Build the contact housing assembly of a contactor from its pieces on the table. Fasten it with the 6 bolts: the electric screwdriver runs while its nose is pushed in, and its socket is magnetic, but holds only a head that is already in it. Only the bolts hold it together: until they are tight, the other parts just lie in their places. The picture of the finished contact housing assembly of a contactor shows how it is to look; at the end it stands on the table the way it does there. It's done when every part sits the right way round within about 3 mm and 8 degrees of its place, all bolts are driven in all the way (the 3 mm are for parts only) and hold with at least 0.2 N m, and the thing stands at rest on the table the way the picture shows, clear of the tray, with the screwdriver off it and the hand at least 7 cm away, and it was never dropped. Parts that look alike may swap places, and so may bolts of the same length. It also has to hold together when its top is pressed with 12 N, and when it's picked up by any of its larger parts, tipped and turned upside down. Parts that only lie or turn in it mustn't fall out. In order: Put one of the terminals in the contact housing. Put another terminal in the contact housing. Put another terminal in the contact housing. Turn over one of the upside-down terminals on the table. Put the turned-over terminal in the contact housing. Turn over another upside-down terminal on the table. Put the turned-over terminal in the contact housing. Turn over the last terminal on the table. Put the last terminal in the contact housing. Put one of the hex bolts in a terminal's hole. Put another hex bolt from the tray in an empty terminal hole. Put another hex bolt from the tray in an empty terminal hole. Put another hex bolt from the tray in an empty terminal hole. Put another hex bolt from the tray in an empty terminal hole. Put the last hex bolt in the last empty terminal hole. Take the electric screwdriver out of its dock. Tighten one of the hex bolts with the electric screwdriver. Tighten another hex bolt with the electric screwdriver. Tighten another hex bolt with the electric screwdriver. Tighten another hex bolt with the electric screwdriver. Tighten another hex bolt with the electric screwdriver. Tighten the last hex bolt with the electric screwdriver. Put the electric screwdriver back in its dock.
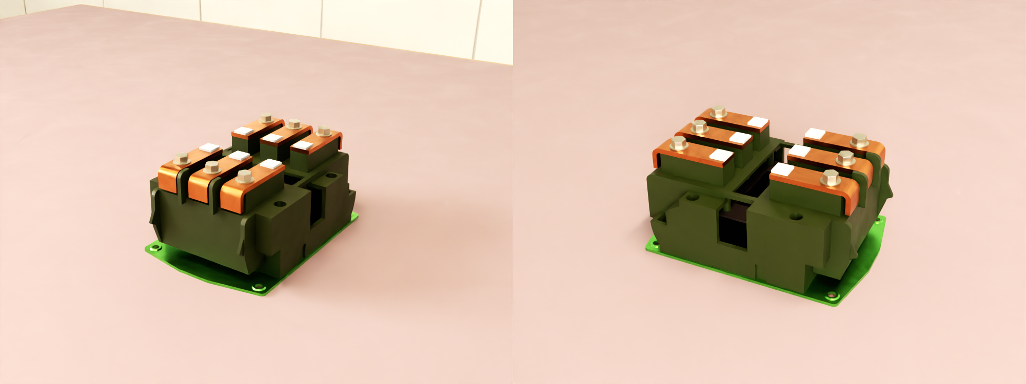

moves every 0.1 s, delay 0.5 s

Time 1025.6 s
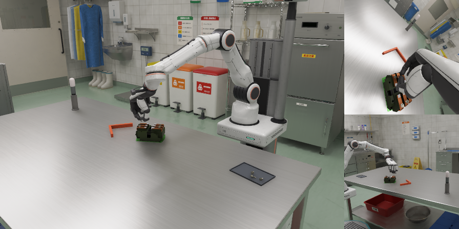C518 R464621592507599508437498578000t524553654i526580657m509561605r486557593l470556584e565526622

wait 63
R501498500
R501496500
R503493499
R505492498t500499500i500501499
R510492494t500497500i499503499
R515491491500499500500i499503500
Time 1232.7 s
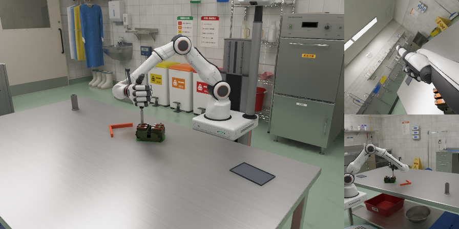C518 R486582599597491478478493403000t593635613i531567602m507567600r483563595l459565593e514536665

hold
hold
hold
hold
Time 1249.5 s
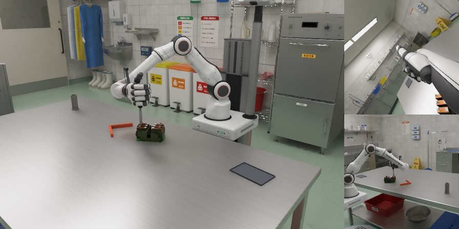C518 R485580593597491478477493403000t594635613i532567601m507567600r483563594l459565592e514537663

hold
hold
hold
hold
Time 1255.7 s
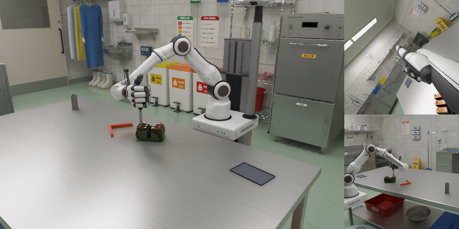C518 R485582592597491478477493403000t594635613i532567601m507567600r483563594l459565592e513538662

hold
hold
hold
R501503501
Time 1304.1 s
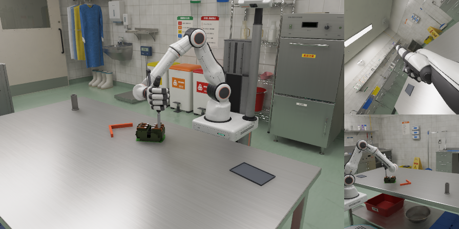C518 R507582578592491462461493408000t594635613i532566601m507566599r483562594l459564592e533527663

hold
R501503501
hold
hold
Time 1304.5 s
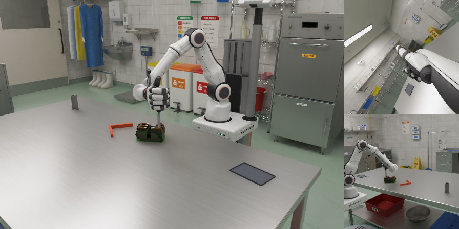C518 R508582578592491462461493408000t594635613i532566601m507566599r483562594l459564592e533527663

hold
hold
R501503500
hold
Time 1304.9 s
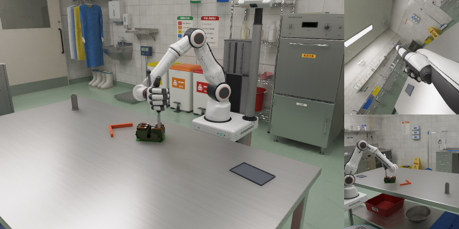C518 R508582578592491462461492408000t594635613i532566601m507566599r483562594l459564592e533527663

hold
hold
R501503501i500500497r500501497
Rm500501496
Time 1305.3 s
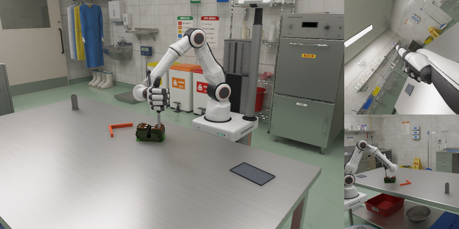C518 R507582578592491462461492408000t594635613i532566601m507566599r483562594l459564592e533527663

hold
hold
hold
hold
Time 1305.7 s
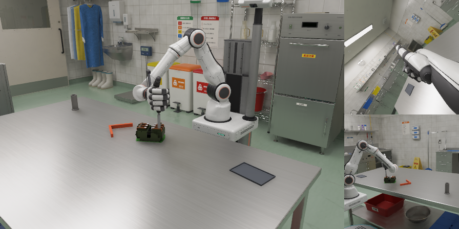C518 R507582578592491462461493408000t594635613i532566601m507565599r483562593l459564592e532527663

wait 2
R501501500500500498500
R501498500500500499500
R501494501500500499500
R500490501500500500500
R496486500500506500500
R493484499501514500500
R491487499501522499500
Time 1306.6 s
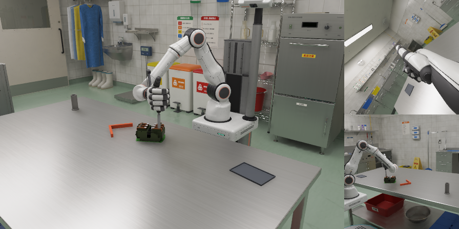C518 R508582578592491462461493408000t594635613i531566601m507565599r483562593l459564592e533527663

R489491498500526499500
R489495497500527499500
R490498496500526499500
R493501497500520499500
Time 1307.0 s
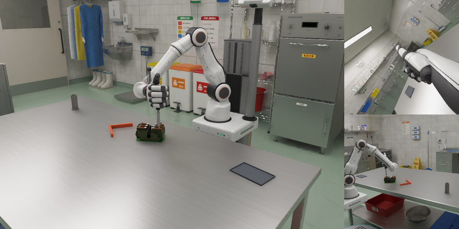C518 R505577577588491454453493412000t594635613i531566601m507565599r483562593l459564592e538524666

R496503499501513499500
R498503500501507500500
hold
R500500500501501500500
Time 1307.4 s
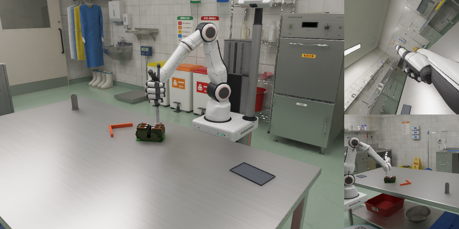C518 R499575574565488425424494435000t594635613i531566601m507565599r483562593l459564592e552519671

hold
hold
hold
hold
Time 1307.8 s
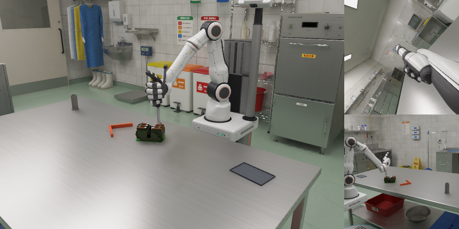C518 R497576573555487418417495445000t594635613i531566601m507565599r483562593l459564592e556518673

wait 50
R501499501
R503499502501500501500
R505500502502500502500
R507501503502501503500
R507502503501501504500
R505502502
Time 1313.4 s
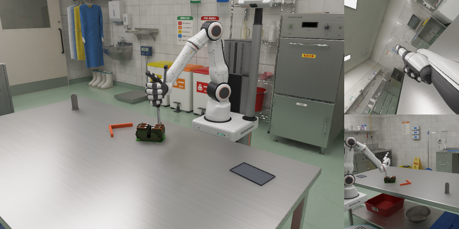C518 R497576573555487417416495445000t594635613i531566601m507565599r483562593l459564592e557518673

R502502501
hold
hold
R501499501501500501500
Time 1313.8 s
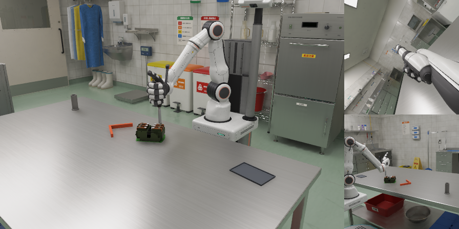C518 R499577574554489417416494446000t594635613i531566601m507565599r483562593l459564592e559518674

hold
hold
R500499500
hold
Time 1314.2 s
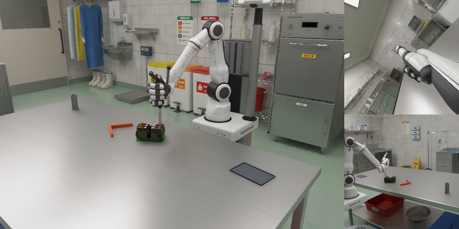C518 R500578574554490417416493446000t594635613i531566601m507565599r483562593l459564592e559518674

hold
hold
hold
hold
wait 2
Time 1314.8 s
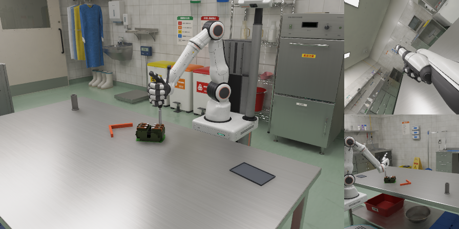C518 R500578574554491417416492446000t594635613i531566601m507565599r483562593l459564592e559518674

hold
hold
hold
hold
hold
hold
hold
hold
hold
R500500500
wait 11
R501500501
R501502501
Re501504500
Re502503501
R500499500
hold
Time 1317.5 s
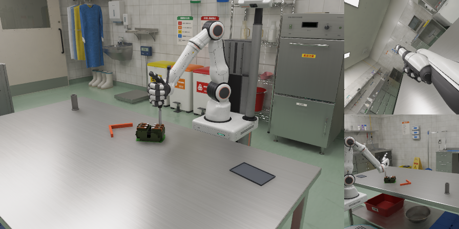C518 R500578574554491417416492446000t594635613i531566601m507565599r483562593l459564592e559518674

hold
hold
hold
hold
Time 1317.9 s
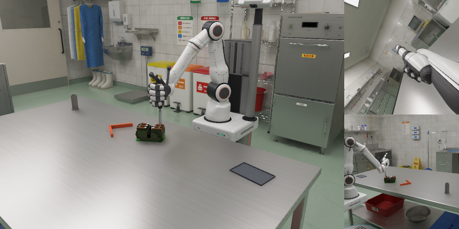C518 R500579574554491417416493446000t594635613i531566601m507565599r483562593l459564592e559518674

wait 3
R500500500
hold
hold
R500500501
R500501501
hold
R500499501
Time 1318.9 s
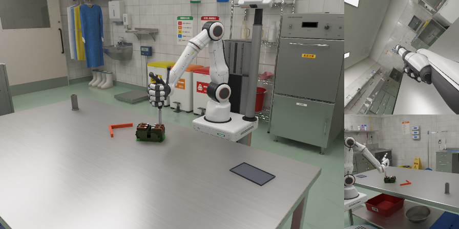C518 R500579574554491417416493446000t594635613i531566601m507565599r483562593l459564592e558518674

hold
R500499500
hold
hold
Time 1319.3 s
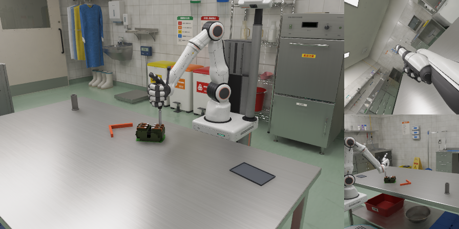C518 R500580574554491417416493446000t594635613i531566601m507565599r483562593l459564592e558518674

hold
hold
hold
hold
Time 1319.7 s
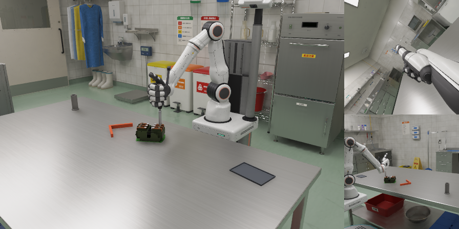C518 R500580574554491417416493446000t594635613i531566601m507565599r483562593l459564592e558518673

R501499501
hold
R500499500
R500498500
R500498500
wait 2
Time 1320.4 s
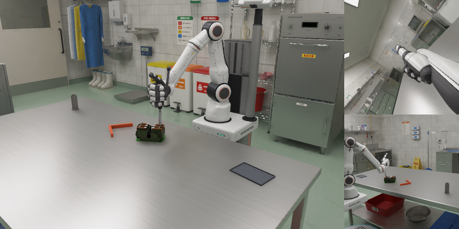C518 R500580574554491417416492446000t594635613i531566601m507565599r483562593l459564592e558518673

hold
hold
hold
hold
hold
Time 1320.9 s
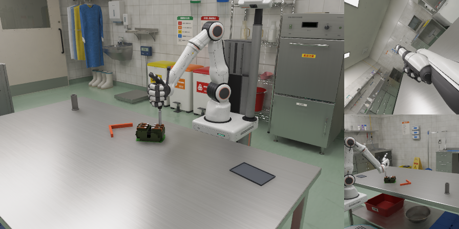C518 R500579574554491417416492446000t594635613i531566601m507565599r483562593l459564592e558518673

hold
hold
hold
R500500500
R500501500
R501501501
R501500501
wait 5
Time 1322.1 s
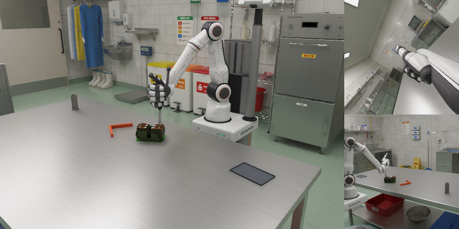C518 R500580574555491417416492446000t594635613i531566601m507565599r483562593l459564592e558519673

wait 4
R500500501500500499500
hold
R501501500500500499500
R501503500499500499500
R501504501
hold
R501503500
hold
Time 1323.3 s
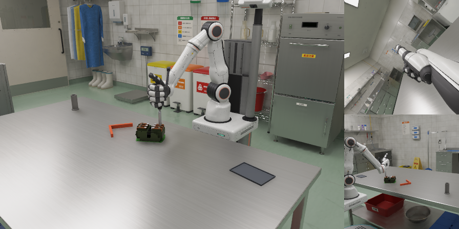C518 R500580574555490417416492446000t594635613i531566601m507565599r483562593l459564592e557519673

hold
R500502500498500498500
R500503500
hold
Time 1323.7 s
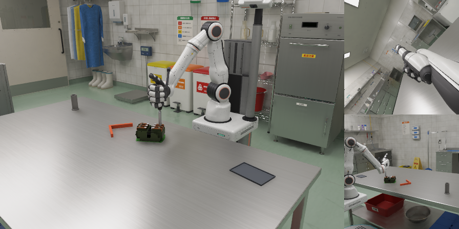C518 R500581574555490417416492446000t594635613i531566601m507565599r483562593l459564592e557519673

hold
R501503500
hold
hold
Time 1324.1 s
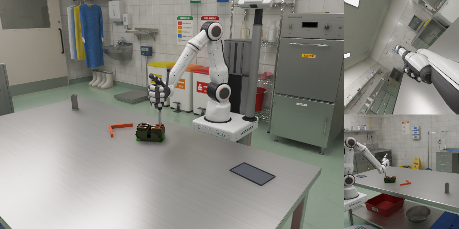C518 R500581574555490417416492446000t594635613i531566601m507565599r483562593l459564592e556519673

hold
R501503500
hold
hold
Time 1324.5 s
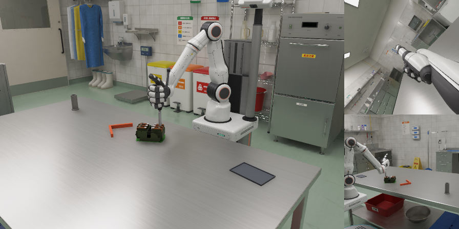C518 R500581574555490417416492446000t594635613i531566601m507565599r483562593l459564592e556519672

R501503500
hold
hold
R500503501
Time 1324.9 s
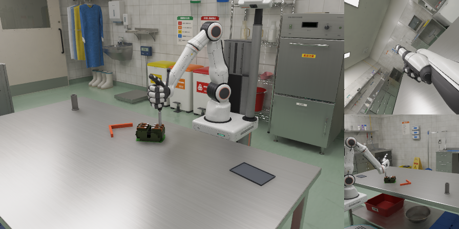C518 R500581574555490417416492446000t594635613i531566601m507565599r483562593l459564592e556519672

hold
hold
R501503500
hold
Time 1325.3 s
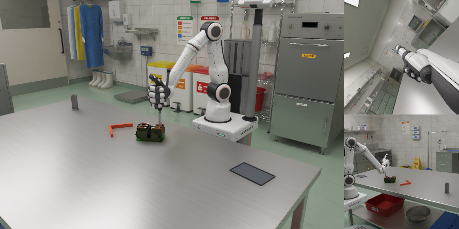C518 R500582574555490417416492446000t594635613i531566601m507565599r483562593l459564592e556519672

hold
hold
R501503500
hold
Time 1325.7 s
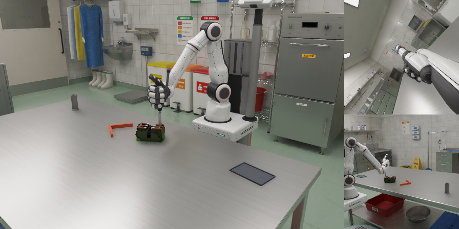C518 R500582574555490417416492446000t594635613i531566601m507565599r483562593l459564592e555519672

Rm500501496r500501497
R501503500498501498500i500500497
hold
hold
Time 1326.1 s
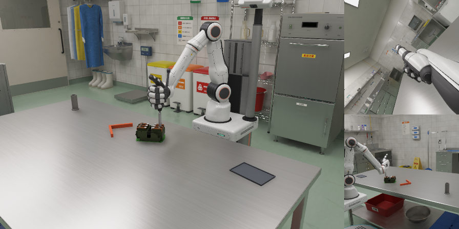C518 R500582574555490417416492446000t594635613i531565601m507565599r483562593l459564592e555519672

R501502501
hold
hold
hold
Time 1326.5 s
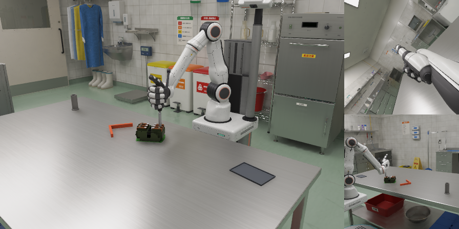C518 R500582574554490417416492446000t594635613i531565601m507565599r483562593l459564592e555519672

hold
hold
hold
hold
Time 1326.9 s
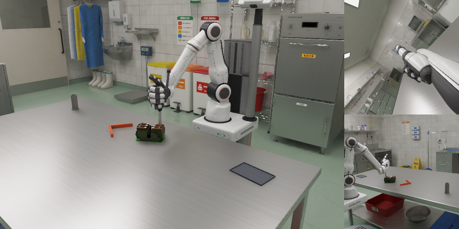C518 R500582574555490417416492446000t594635613i531565601m507565599r483562593l459564592e555519672

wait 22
R501502500
R501500500499500498500
R501498500500500499500
R501494500
R500490502501500500500
R501485506501496500500
R503485510501493500500l500500499
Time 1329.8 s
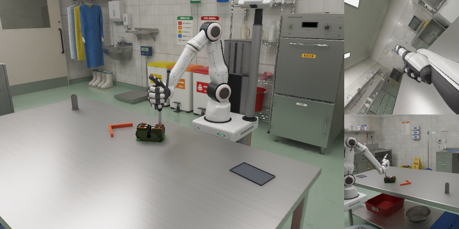C518 R500582574555490417416492446000t594635613i531565601m507565599r483562593l459564592e556519672

R503490513500491500500
R503495513500490500500
R501500509500492500500
R501502505500495501500
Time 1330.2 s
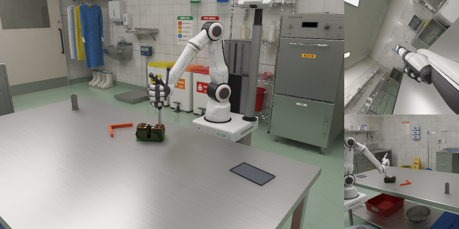C518 R500579574556491417417492445000t594635613i531565600m507565599r483562593l459564592e557519673

hold
R501500501
hold
R500499501
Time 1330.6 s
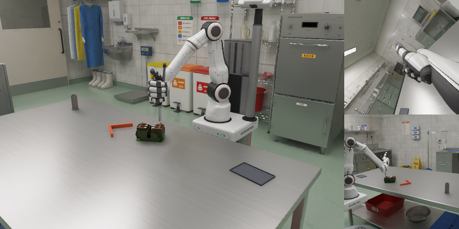C518 R502576580565490425424493435000t594635613i531565600m507565599r483562593l459564591e557519674

R500499501
hold
hold
hold
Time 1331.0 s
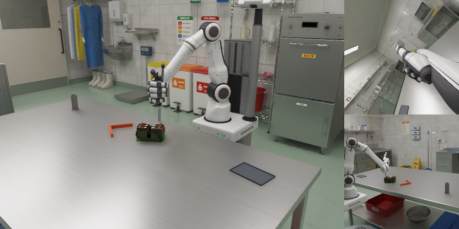C518 R502577580568490427426493433000t594635613i531565600m507565599r483562593l459564591e554519673

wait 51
R501499501
R502500502
R504501504
R504501504
R503501503
R502502502
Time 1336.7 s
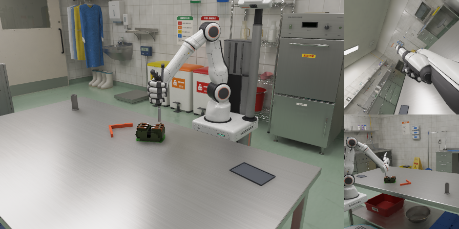C518 R502577581568490427426493433000t594635613i531565600m507565599r483562593l459564591e554519673

hold
hold
hold
hold
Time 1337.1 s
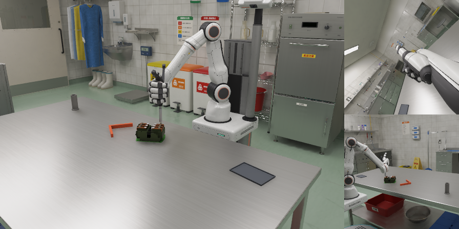C518 R503577582567490427426493433000t594635613i531565600m507565599r483562593l459564591e555519674

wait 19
R500500501
hold
hold
hold
hold
hold
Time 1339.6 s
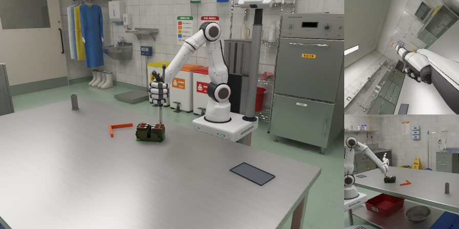C518 R504578582568490427426492433000t594635613i531565600m507565599r483562593l459564591e554519673

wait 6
Re502503501
R501501500e502505501
R501502500
hold
hold
hold
hold
hold
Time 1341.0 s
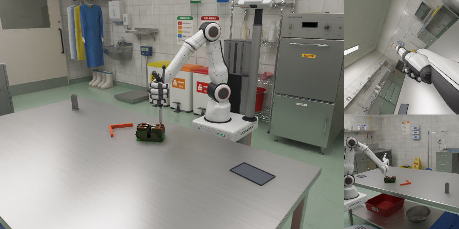C518 R504579582568490427426493433000t594635613i531565600m507565599r483562593l459564591e554520674

R500499501
hold
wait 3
R501500500
hold
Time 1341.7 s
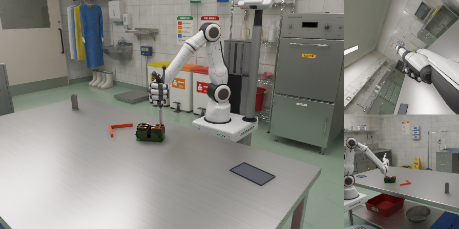C518 R504579582568490427426493433000t594635613i531565600m507565599r483562593l459564591e554520674

hold
hold
hold
hold
hold
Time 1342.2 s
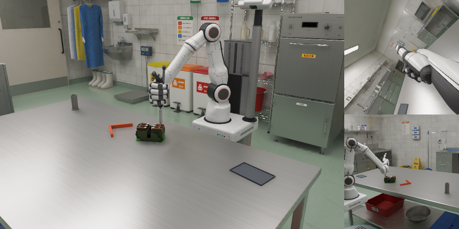C518 R504579582568490427426493433000t594635613i531565600m507565599r483562593l459564591e554520674

hold
hold
hold
hold
hold
R501500500
R501500501
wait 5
R500499501
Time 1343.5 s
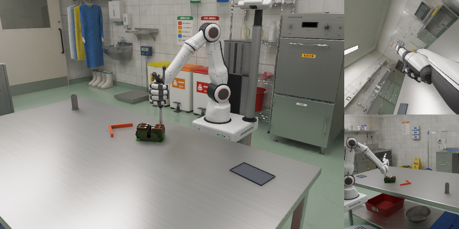C518 R504580582568490427426493433000t594635613i531565600m507565599r483562593l459564591e554520673

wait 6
R501498501
hold
hold
hold
hold
hold
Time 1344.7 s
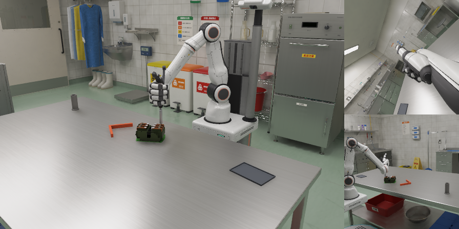C518 R504579582568490427426492433000t594635613i531565600m507565599r483562593l459564591e554520674

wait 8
R500501501e502504501
hold
hold
hold
hold
hold
hold
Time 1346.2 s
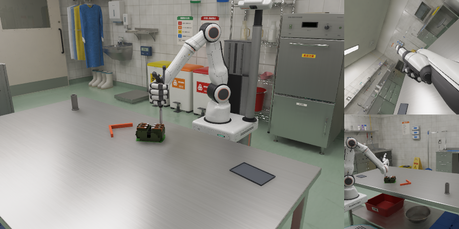C518 R504580582568490427426492433000t594635613i531565600m507565599r483562593l459564591e555521674

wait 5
R501500500500500500500
R501501500
R501502500500500499500
R501503500
R501504500499500499500
hold
